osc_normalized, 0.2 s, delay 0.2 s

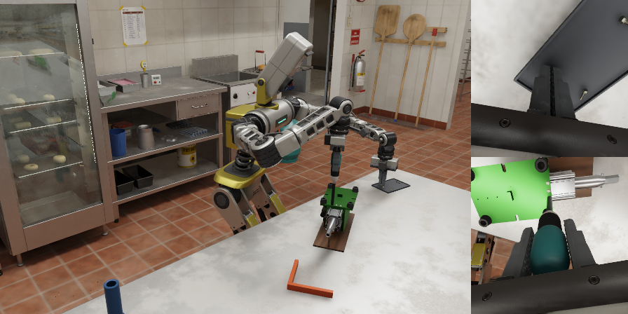R 426 -239 263, 0 0 -100, 25 -97 0, 35. L 501 263 19, 0 -2 -100, 100 -2 0, 2. Base. Camera 799 -1554 798, -47 81 -35, 86 51 -1

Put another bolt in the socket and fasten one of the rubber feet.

[0.003, 0.029, 0.094, -0.001, 0.000, -0.012, 0.55, -0.063, -0.156, 0.171, -0.283, -0.039, 0.029, 0.94, 0.000, 0.000, 0.000]
